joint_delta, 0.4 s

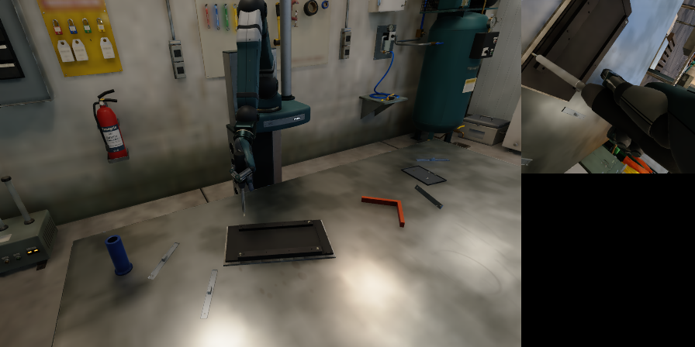R joints 35 29 128 -31 -89, 496 -345 191, 19 -86 -47, 87 37 -33, 0, tips 66 96 78, 21 32 73, 5 34 71. Torso joints 645. Base. Camera 1212 -543 600, -81 35 -47, 42 91 -5

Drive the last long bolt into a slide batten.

R501543423539510500t498500502i500501494m500503492 B500500500
